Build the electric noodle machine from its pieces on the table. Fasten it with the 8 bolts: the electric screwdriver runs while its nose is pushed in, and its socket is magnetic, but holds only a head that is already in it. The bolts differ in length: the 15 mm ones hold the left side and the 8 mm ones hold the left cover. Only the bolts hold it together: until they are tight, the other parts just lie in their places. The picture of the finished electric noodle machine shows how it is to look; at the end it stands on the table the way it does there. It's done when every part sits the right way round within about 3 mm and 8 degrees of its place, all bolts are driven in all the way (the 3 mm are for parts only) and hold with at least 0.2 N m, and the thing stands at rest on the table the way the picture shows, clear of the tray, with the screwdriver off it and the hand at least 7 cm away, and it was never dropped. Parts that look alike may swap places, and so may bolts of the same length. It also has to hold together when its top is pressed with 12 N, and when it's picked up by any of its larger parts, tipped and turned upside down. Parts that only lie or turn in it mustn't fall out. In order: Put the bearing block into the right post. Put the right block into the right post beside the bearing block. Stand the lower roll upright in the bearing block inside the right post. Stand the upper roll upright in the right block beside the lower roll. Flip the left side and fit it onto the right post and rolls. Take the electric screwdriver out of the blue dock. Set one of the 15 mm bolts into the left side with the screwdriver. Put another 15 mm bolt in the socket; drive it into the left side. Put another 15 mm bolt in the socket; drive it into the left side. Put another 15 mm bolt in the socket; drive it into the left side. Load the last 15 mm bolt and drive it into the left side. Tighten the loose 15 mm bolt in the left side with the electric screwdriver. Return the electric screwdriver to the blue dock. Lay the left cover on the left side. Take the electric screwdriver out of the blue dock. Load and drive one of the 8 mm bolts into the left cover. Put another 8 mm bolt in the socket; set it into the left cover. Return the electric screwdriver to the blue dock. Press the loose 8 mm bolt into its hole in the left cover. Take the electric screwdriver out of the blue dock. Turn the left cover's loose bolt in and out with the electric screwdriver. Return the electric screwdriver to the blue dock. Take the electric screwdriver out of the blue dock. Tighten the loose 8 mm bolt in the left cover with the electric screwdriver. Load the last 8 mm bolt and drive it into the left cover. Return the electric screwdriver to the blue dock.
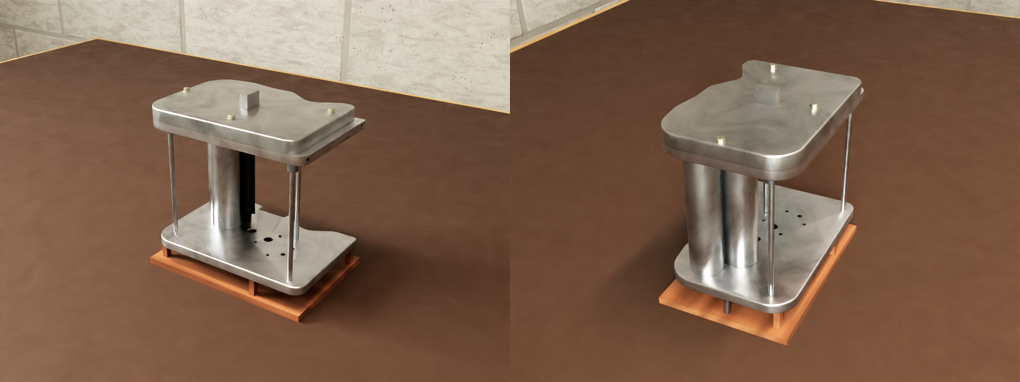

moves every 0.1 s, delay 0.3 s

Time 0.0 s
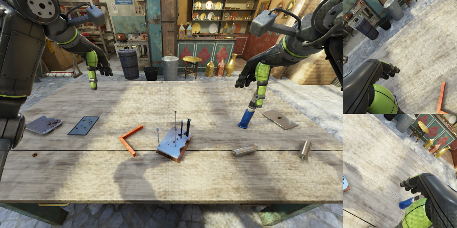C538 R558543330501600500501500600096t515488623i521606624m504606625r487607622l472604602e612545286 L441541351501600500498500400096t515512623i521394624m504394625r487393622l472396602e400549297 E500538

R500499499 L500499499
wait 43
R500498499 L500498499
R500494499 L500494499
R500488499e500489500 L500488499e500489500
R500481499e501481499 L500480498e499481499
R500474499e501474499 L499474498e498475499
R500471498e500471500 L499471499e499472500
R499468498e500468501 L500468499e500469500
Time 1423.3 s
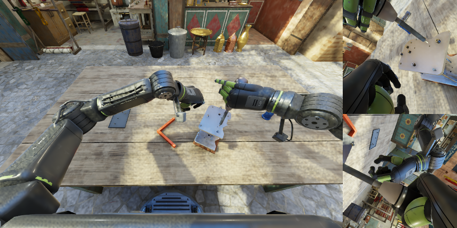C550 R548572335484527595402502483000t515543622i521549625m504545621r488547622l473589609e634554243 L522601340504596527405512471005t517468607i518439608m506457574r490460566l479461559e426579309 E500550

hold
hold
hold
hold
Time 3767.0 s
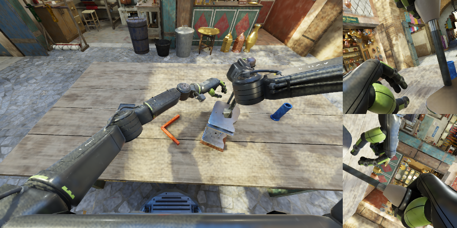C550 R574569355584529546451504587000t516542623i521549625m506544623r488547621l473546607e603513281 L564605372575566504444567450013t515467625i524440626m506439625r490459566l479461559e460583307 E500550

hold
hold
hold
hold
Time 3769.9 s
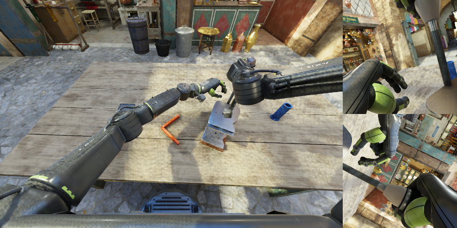C550 R574569355584530546451504587000t515542623i521549625m506544623r488547621l473546607e603513281 L564605372575566504444567450013t515467625i524440626m506439625r490459566l479461559e460583307 E500550

hold
hold
hold
hold
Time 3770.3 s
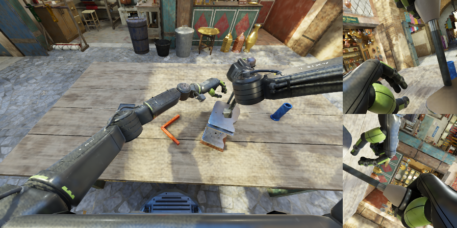C550 R574569355584530546451504587000t515542623i521549625m506544623r488547621l473546607e603513281 L564605372575566504444567450013t515467625i524440626m506439625r490459566l479461559e460583307 E500550

hold
hold
hold
hold
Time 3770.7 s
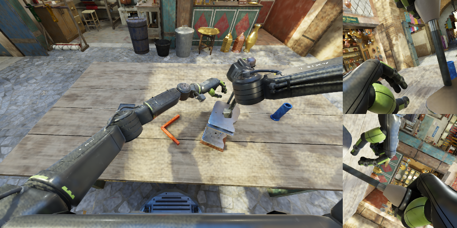C550 R574569355584530546451504587000t515542623i521549625m506544623r488547621l473546607e603513281 L564605372575566504444567450013t515467625i524440626m506439625r490459566l479461559e460583307 E500550

hold
hold
hold
hold
hold
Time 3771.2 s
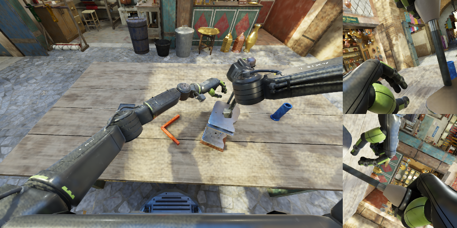C550 R574569355584530546451504587000t515542623i521549625m506544623r488547621l473546607e603513281 L564605372575566504444567450013t515467625i524440626m506439625r490459566l479461559e460583307 E500550

hold
hold
hold
hold
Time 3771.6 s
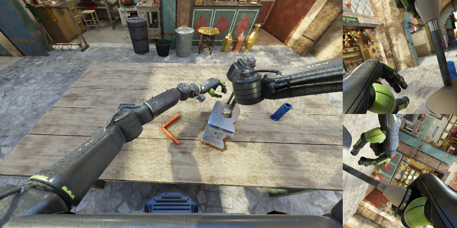C550 R574569355584530546451504587000t515542623i521549625m506544623r488547621l473546607e603513281 L564605372575566504444567450013t515467625i524440626m506439625r490459566l479461559e460583307 E500550

hold
hold
hold
hold
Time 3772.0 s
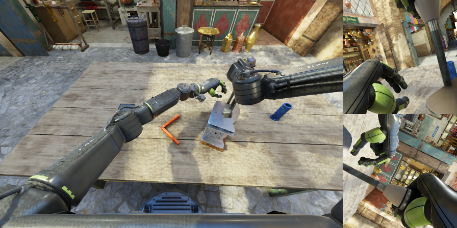C550 R574569355584530546451504587000t515542623i521549625m506544623r488547621l473546607e603513281 L564605372575566504444567450013t515467625i524440626m506439625r490459566l479461559e460583307 E500550

hold
hold
hold
hold
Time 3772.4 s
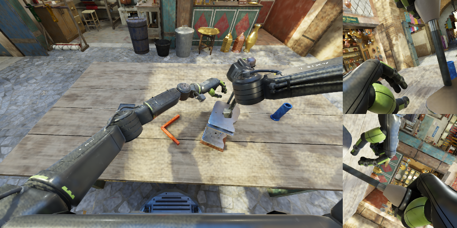C550 R574569355584530546451504587000t515542623i521549625m506544623r488547621l473546607e603513281 L564605372575566504444567450013t515467625i524440626m506439625r490459566l479461559e460583307 E500550

hold
hold
hold
hold
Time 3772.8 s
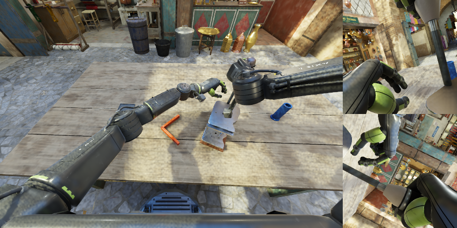C550 R574569355584530546451504587000t515542623i521549625m506544623r488547621l473546607e603513281 L564605372575566504444567450013t515467625i524440626m506439625r490459566l479461559e460583307 E500550

hold
hold
hold
hold
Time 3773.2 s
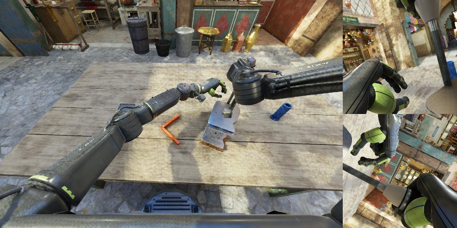C550 R574569355584530546451504587000t515542623i521549625m506544623r488547621l473546607e603513281 L564605372575566504444567450013t515467625i524440626m506439625r490459566l479461559e460583307 E500550

hold
hold
hold
hold
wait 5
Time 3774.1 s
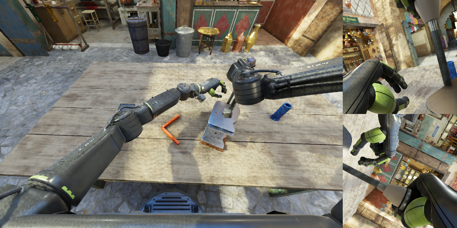C550 R574569355584530546451504587000t515542623i521549625m506544623r488547621l473546607e603513281 L564605372575566504444567450013t515467625i524440626m506439625r490459566l479461559e460583307 E500550

hold
Rl499499500
hold
hold
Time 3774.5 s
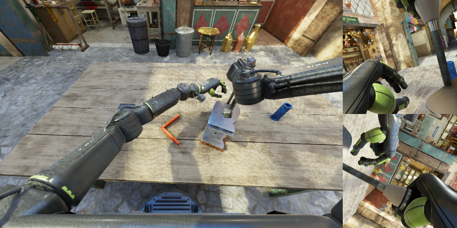C550 R574569355584530546451504587000t515542623i521549625m506544623r488547621l473546607e603513281 L564605372575566504444567450013t515467625i524440626m506439625r490459566l479461559e460583307 E500550

hold
hold
hold
hold
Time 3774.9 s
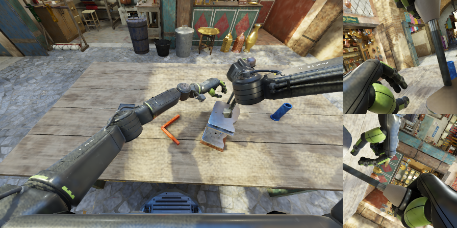C550 R574569355584530546451504587000t515542623i521549625m506544623r488547621l473546608e603513281 L564605372575566504444567450013t515467625i524440626m506439625r490459566l479461559e460583307 E500550

hold
hold
hold
hold
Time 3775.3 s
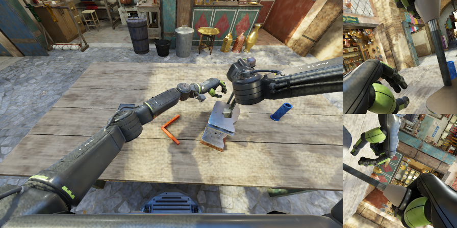C550 R574569355584530546451504587000t515542623i521549625m506544623r488547621l473546608e603513281 L564605372575566504444567450013t515467625i524440626m506439625r490459566l479461559e460583307 E500550

hold
hold
hold
hold
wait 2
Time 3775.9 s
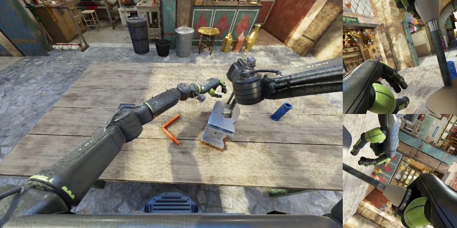C550 R574569355584530546451504587000t515542623i521549625m506544623r488547621l473546608e603513281 L564605372575566504444567450013t515467625i524440626m506439625r490459566l479461559e460583307 E500550

hold
R498499498500500501500
R498499498499500502500
R497500498499500503500
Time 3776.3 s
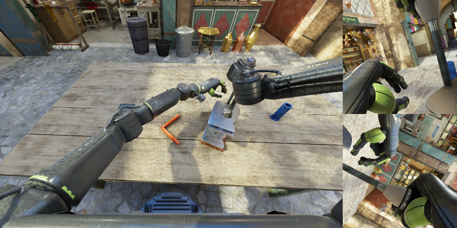C550 R574569355584530546451504587000t515542623i521549625m506544623r488547621l473546608e603513281 L564605372575566504444567450013t515467625i524440626m506439625r490459566l479461559e460583307 E500550

R497502498499500503500
R497503498
R497503498l500499499
R497502498499500501500
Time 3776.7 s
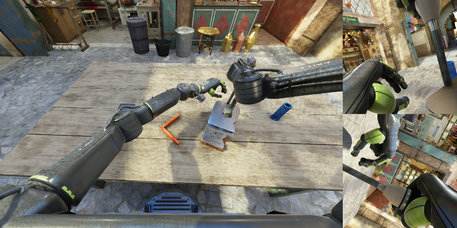C550 R573569355583532545451504587000t515541623i521549625m506544623r488547621l473546608e603513281 L564605372575566504444567450013t515467625i524440626m506439625r490459566l479461559e460583307 E500550

hold
hold
hold
hold
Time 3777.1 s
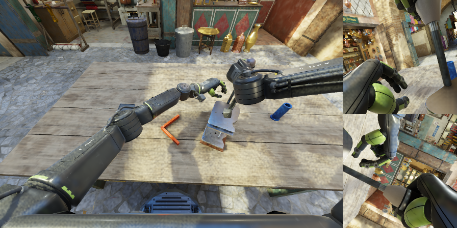C550 R573570355583533545451503587000t515541623i521549625m506544623r488547621l473546607e603513281 L564605372575566504444567450013t515467625i524440626m506439625r490459566l479461559e460583307 E500550

hold
hold
hold
hold
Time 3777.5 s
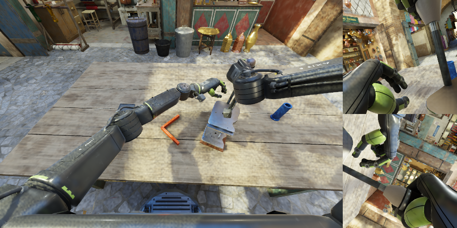C550 R573570355583533545451503587000t515541623i521549625m506544623r488547621l473546607e603513281 L564605372575566504444567450013t515467625i524440626m506439625r490459566l479461559e460583307 E500550

hold
hold
hold
hold
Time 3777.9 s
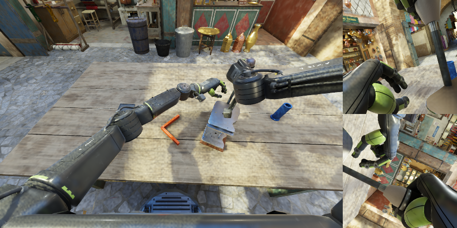C550 R573570355583532546451503587000t515541623i521548625m506544623r488547621l473546607e604513281 L564605372575566504444567450013t515467625i524440626m506439625r490459566l479461559e460583307 E500550

hold
hold
hold
hold
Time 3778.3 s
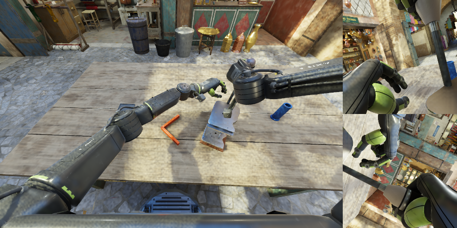C550 R573570355583533545451504587000t515541623i521548625m506544623r488547621l473546607e603513281 L564605372575566504444567450013t515467625i524440626m506439625r490459566l479461559e460583307 E500550

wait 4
Rl499500500
R497500499
R498498499500500499500
R498496499501500498500
R498496499501500498500
R498497500501500498500l500499500
hold
hold
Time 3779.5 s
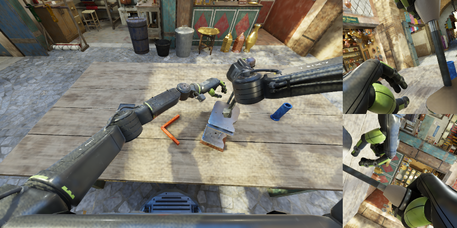C550 R573569355584531545451504587000t515541623i521548625m506544623r488547621l472546607e603513281 L564605372575566504444567450013t515467625i524440626m506439625r490459566l479461559e460583307 E500550

hold
hold
hold
hold
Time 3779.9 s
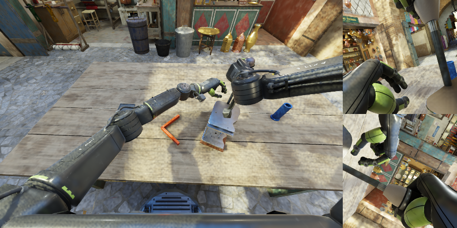C550 R573569355584529545451504587000t515541623i521548625m506544623r488547621l473546607e602512282 L564605372575566504444567450013t515467625i524440626m506439625r490459566l479461559e460583307 E500550

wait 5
Rl500498500
hold
hold
hold
hold
R499498499501500501500
hold
hold
hold
hold
Rm499497498
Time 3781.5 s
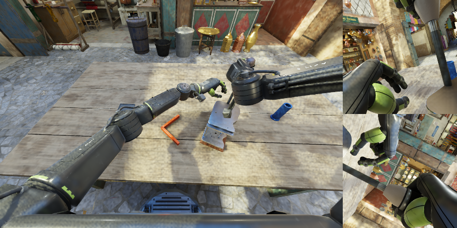C550 R573569355584529546451504587000t515541623i521548625m506544623r488547621l473546608e602512282 L564605372575566504444567450013t515467625i524440626m506439625r490459566l479461559e460583307 E500550

hold
hold
hold
hold
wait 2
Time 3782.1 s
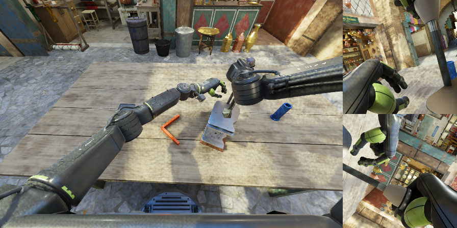C550 R573569355584529546451504587000t515541623i521548625m504543622r488547621l473546608e602512282 L564605372575566504444567450013t515467625i524440626m506439625r490459566l479461559e460583307 E500550

hold
hold
hold
hold
hold
hold
Rt503524490
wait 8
Rt504524489l499499500
hold
hold
Rt504523490
hold
hold
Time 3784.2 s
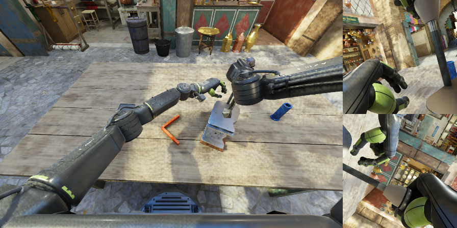C550 R573569355584529546451504587000t515542623i521548625m504543622r488547621l473546608e602512282 L564605372575566504444567450013t515467625i524440626m506439625r490459566l479461559e460583307 E500550

hold
hold
hold
Rl500498499
hold
hold
hold
hold
hold
hold
hold
Rl499499500
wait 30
Rl500498499
hold
hold
hold
hold
Rt505523490
R499496498l499499500
R499495498
hold
R498495499
R499495499
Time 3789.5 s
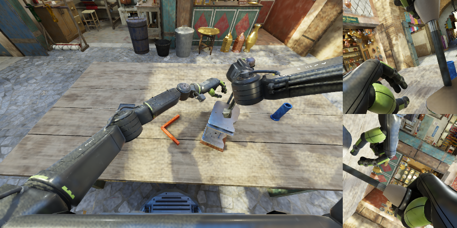C550 R573569355584529546451504587000t515542623i521548625m504543622r488547621l473546607e602512282 L564605372575566504444567450013t515467625i524440626m506439625r490459566l479461559e460583307 E500550

R500495499
R500494499
R500494498
R499493498
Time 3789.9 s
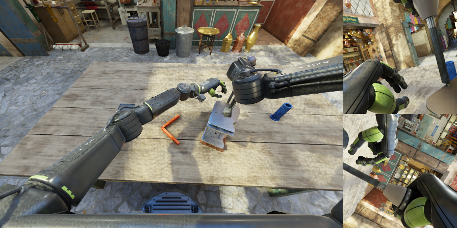C550 R573568355584529546451503587000t515542623i521548625m504543622r488547621l473546608e603512281 L564605372575566504444567450013t515467625i524440626m506439625r490459566l479461559e460583307 E500550

R499493498
hold
hold
R499498499499500500500
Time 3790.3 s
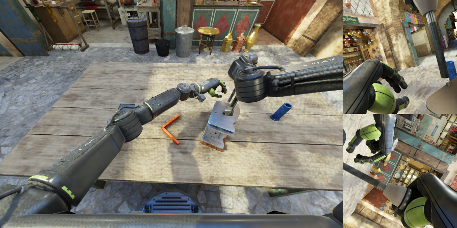C550 R577564356583529547450503587000t515542623i521548625m504543622r488547621l473546608e607510281 L567603372575566505445567450013t515467625i524440626m506439625r490459566l479461559e464581306 E500550

hold
R498498499
hold
hold
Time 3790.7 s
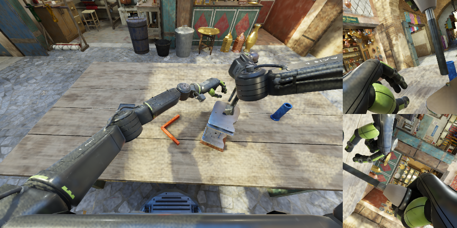C550 R574565355584529546451504587000t515542623i521548625m504543622r488547621l473546608e603511279 L564605372575566504444567450013t515467625i524440626m506439625r490459566l479461559e460583307 E500550

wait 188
Rl500498499
hold
hold
Rl499499500
R499496499 L499497498
R499490499e502496500 L499491498e502492500
R499484499e502489501 L499484499e502485500
R498483499e500486501 L499482499e503484499
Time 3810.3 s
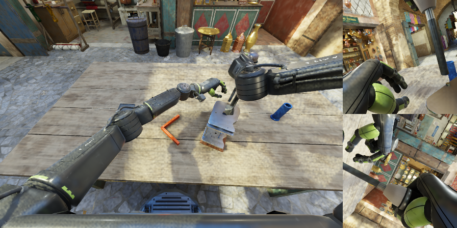C550 R574565355584529546451504587000t515542623i521548625m504543622r488547621l473545607e603511279 L564605372575566504444567450013t515467625i524440626m506439625r490459566l479461559e460583307 E500550

R498490498 L498490498
hold
hold
R499497499
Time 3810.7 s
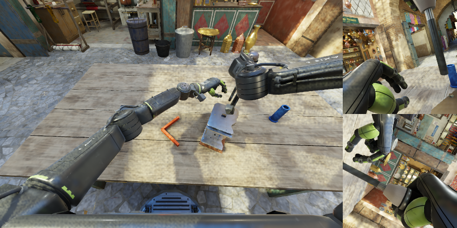C550 R573565352584529546451504587000t515542623i521548625m504543622r488547621l473546607e603511276 L564605369575566504444567451013t515467625i524440626m506439625r490459566l479461559e460583304 E500550

hold
hold
L499498499
hold
hold
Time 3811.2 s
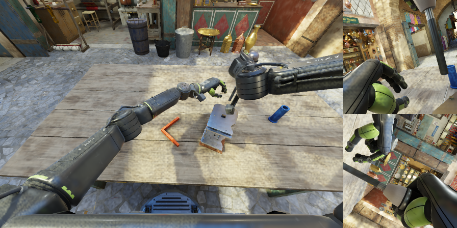C550 R575563356584529546451504587000t515542623i521548625m504543622r488547621l473546607e605510280 L565603372575566504444567450013t515467625i524440626m506439625r490459566l479461559e461582307 E500550

hold
Lt500502500i500497500m500501500
Lt499511502i499486503m499506496
Lt499526502i497471502m499518476
Lt500535500i494465499m500517460
Rl499499500 Lt501534497i496469496m501509459
Lt501522496i494482496m501501477
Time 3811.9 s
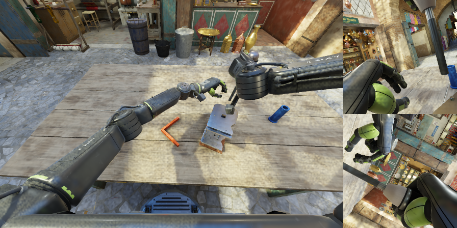C550 R575563356584529546451504587000t515542623i521548625m504543622r488547621l473546607e605510280 L565603372575566504444567450017t515470625i524435627m506441624r490459566l479461559e461582307 E500550

Lm500500491
Lm500499496
hold
Lm500499498
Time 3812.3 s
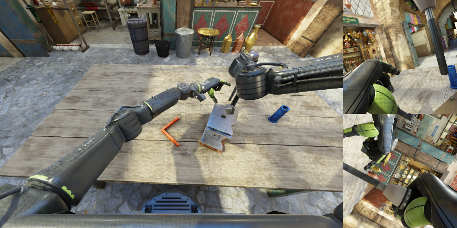C550 R575563356584529546451504587000t515542623i521548625m504543622r488547621l473546608e605510280 L565603372575566504444567450067t515508624i518396624m506457579r490459566l479461559e461582307 E500550

Lm500500499
hold
hold
hold
hold
hold
hold
hold
hold
hold
hold
hold
Rl500498499
hold
hold
hold
hold
hold
hold
Rl499499500
hold
hold
hold
hold
hold
hold
hold
Rl499499500
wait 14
Rl500498499
hold
R499497499 L498498498t500490501i500505501
R502494500500498500500 L495498498498500501500t500484500i500512501
R506490501500496500500 L490500498495501501500t500485498i500512501
R512484503500494500500 L483501499492501502500t500488493i500508499
